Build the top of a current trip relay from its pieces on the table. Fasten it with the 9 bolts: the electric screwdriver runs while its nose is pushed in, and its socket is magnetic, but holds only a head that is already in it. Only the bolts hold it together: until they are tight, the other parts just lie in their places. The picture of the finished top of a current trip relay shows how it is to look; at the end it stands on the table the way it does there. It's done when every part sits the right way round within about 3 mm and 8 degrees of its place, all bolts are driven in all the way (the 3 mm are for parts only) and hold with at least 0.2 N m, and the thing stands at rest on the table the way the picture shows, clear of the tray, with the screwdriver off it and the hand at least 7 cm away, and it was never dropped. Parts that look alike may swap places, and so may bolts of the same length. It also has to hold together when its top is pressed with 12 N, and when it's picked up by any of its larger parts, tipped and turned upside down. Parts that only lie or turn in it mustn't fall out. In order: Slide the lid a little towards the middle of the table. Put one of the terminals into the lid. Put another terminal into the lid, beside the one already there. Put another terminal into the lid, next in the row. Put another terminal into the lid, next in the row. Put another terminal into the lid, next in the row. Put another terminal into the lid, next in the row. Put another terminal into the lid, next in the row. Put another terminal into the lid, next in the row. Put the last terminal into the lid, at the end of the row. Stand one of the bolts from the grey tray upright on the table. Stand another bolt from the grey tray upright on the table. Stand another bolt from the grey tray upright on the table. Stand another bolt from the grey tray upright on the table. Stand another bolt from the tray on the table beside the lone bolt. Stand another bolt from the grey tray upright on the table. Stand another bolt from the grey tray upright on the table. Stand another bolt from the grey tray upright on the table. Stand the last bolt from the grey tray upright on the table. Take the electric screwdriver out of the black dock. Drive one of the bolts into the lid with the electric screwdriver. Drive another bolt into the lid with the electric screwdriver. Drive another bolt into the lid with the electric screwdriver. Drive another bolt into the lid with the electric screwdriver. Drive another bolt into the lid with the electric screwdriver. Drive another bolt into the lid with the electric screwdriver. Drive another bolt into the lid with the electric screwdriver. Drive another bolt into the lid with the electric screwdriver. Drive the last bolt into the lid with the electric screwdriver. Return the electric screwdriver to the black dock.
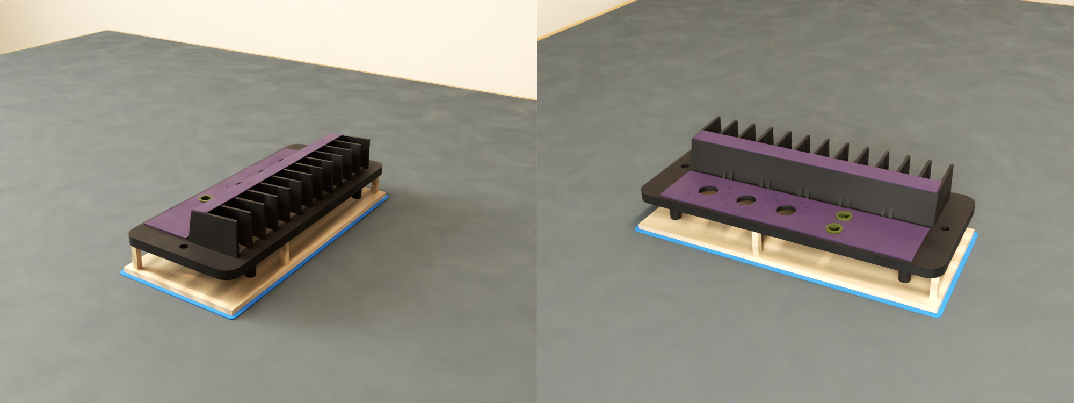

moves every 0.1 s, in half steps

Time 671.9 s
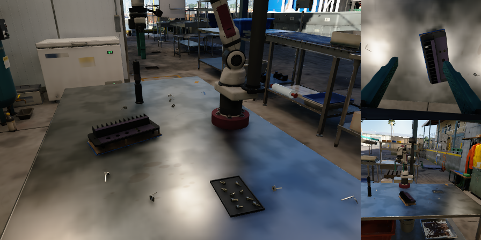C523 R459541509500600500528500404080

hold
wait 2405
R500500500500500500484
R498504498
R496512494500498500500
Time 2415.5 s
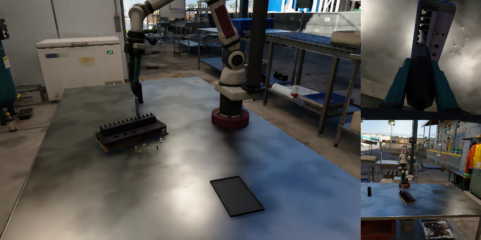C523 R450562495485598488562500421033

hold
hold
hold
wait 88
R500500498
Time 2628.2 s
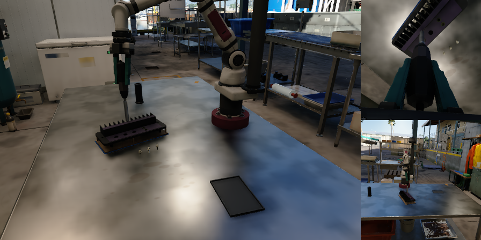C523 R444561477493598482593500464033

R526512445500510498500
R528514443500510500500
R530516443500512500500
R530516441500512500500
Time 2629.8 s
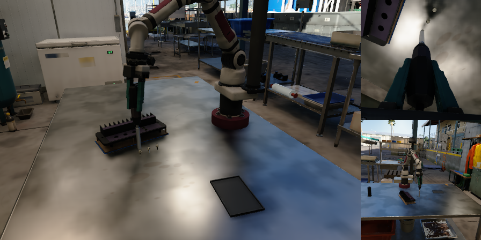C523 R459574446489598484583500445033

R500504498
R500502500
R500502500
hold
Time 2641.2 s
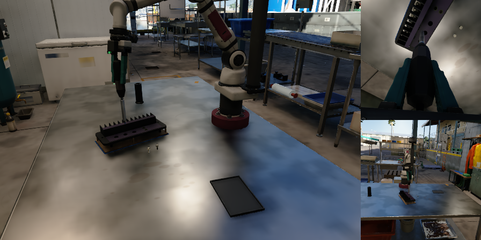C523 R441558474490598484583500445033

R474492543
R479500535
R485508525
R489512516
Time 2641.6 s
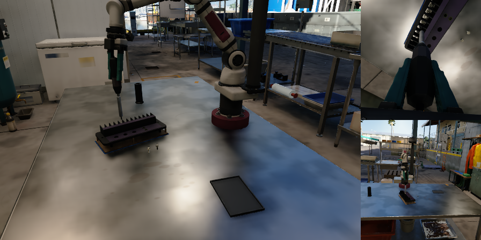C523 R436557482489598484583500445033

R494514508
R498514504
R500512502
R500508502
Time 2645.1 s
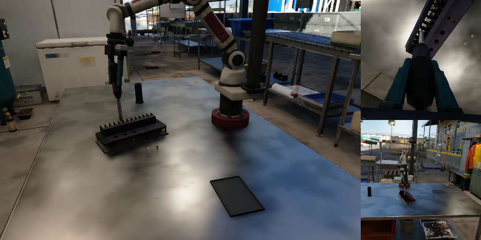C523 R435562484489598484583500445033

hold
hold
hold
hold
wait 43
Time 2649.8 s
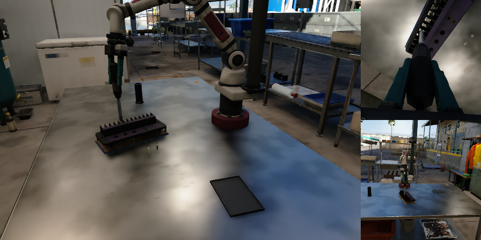C523 R435562484489598484583500445033

hold
hold
hold
hold
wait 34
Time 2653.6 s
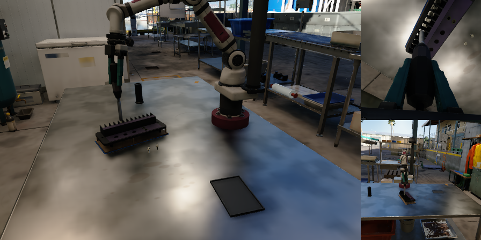C523 R435562484489598484583500445033

hold
hold
hold
hold
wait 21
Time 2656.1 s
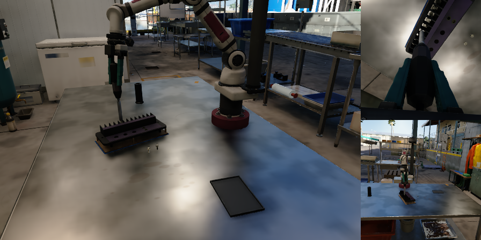C523 R435562484489598484583500445033

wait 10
R500500500
R500502500
R500506500
R500508500
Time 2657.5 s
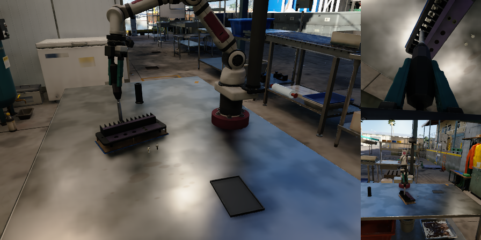C523 R435563484489598484583500445033

R500508500
R500508500
R500510500
R500510500
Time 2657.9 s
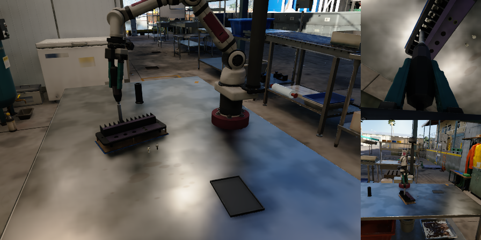C523 R435566484489598484583500445033

R500506500
R500504500
R500502500
R500502500
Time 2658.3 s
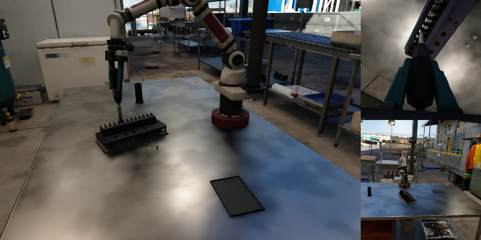C523 R435567484489598484583500445033

R500502500
R500502500
R502502500
R502502500
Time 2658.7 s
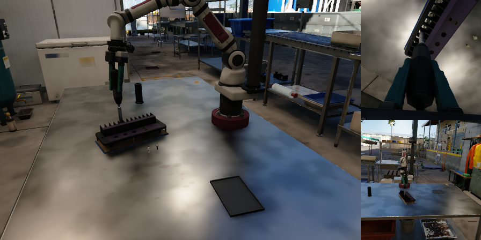C523 R435568484489598484583500445033

hold
R500502498
hold
hold
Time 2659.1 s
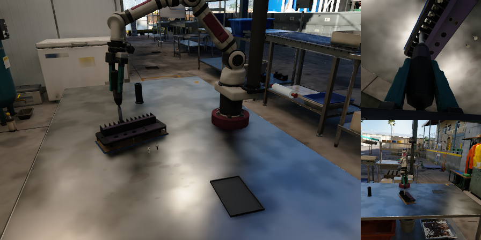C523 R435569484489598484583500445033

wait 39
R500502500
R500504500
R500506500
R500508500
hold
R500506500
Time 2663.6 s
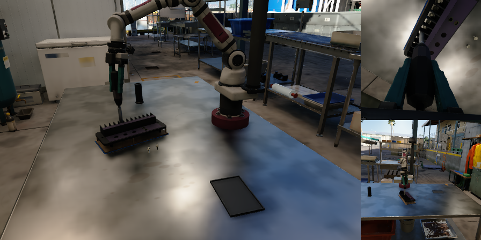C523 R435569484489598484583500445033

hold
R500506502
hold
R500506500
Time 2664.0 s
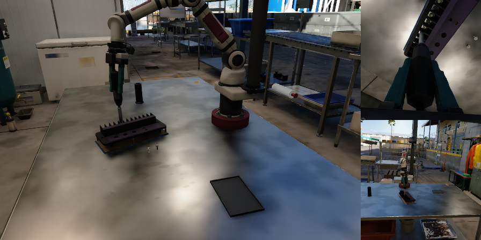C523 R435570484489598484583500445033

hold
R500508500
hold
hold
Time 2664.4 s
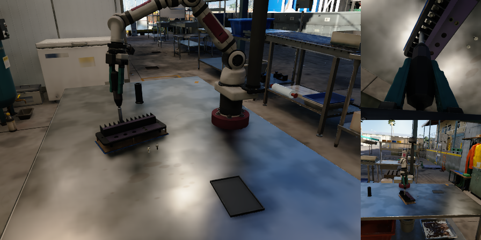C523 R435570484489598484583500445033

R500506500
hold
hold
R500506500
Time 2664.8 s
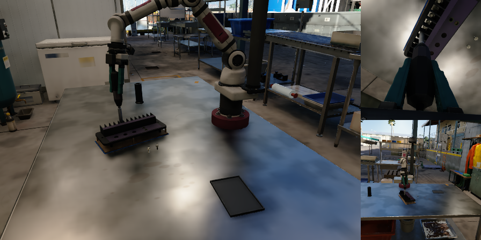C523 R435570484489598484583500445033

hold
R500506500
hold
R500506500
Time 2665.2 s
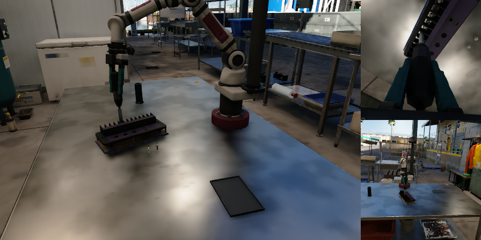C523 R435570484489598484583500445033

hold
R500506500
hold
R500506500
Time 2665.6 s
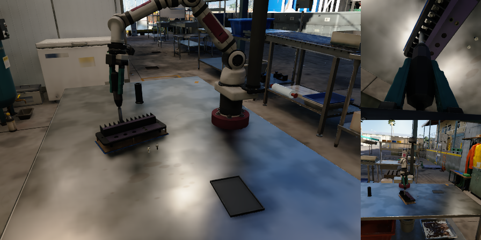C523 R435571484489598484583500445033

hold
R500506500
R500508500
hold
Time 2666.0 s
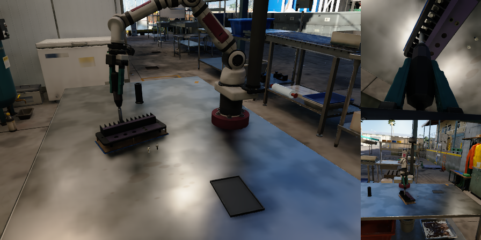C523 R435571484489598484583500445033

hold
hold
hold
hold
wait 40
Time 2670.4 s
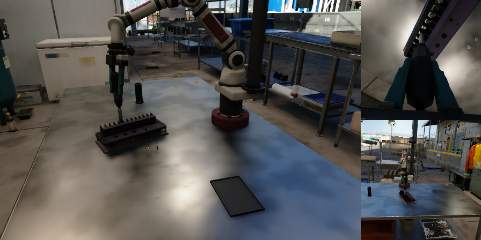C523 R435571484489598484583500445033

hold
hold
hold
hold
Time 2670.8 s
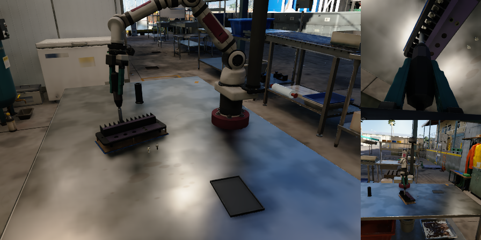C523 R435571484489598484583500445033

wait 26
R500502500
R500498500
R500490500
R498482500
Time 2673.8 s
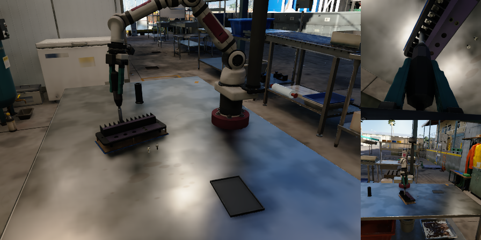C523 R435570484489598484583500445033

R498464500
R498452500
R492452500
R484460499
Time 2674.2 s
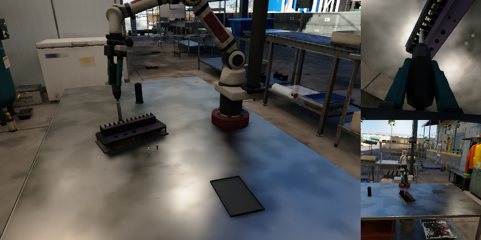C523 R434561484489598484583500445033

R484472495
R490482492498500502500
R498494492
R504500492
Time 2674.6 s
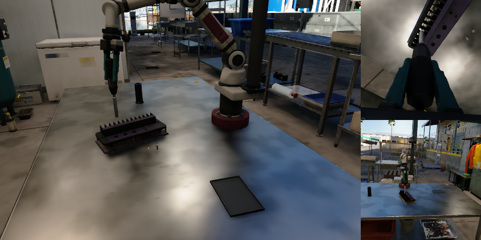C523 R432558482489598483583500445033

R504502494
hold
R502498500
hold
hold
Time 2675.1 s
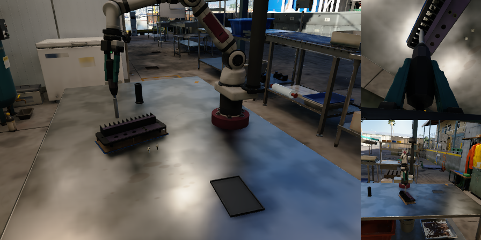C523 R433558482489598483583500445033

hold
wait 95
R504498498
R510500492500498500500
R517500483500494500500
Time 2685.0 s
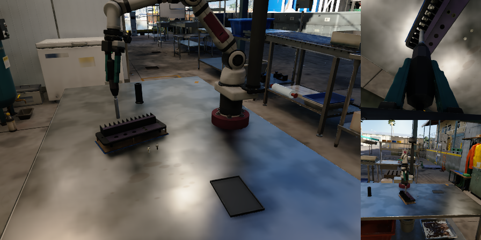C523 R434558480489598483584500446033

R523500477500490498500
R531504471500488498500
R539508462500486500500
R544510458500484500500
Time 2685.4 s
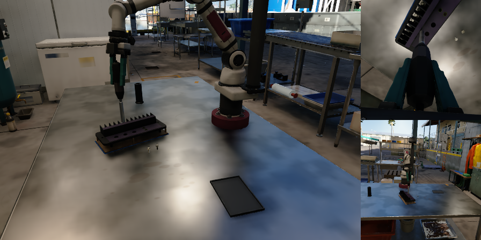C523 R441560473490598483589501454033

R548512456500482498500
R548512456500482498500
R548512456500482500500
R550512456500484500500
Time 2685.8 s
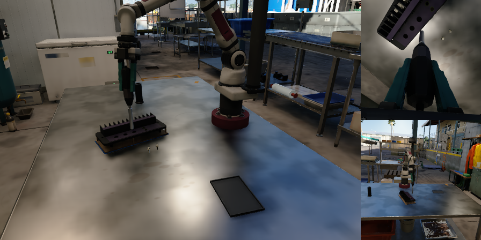C523 R452563464493598482594501466033

R550514456498484498500
R546516458498484498500
R545518460500484498500
R537516467500486500500
